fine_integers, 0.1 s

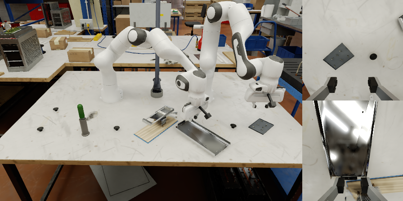R 483 208 116, 0 0 -100, 64 -77 0, 30. L 459 590 190, 0 0 -100, 0 -100 0, 58. Camera 1457 -22 805, -86 -1 -51, -2 100 0
48310,20842,11570,29517,10686,-53,2980,45934,59031,18975,-31404,-31,-39,5751

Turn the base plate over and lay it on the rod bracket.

48866,20750,11370,29520,10702,-50,2980,45919,59054,18978,-31416,-65,-31,5751
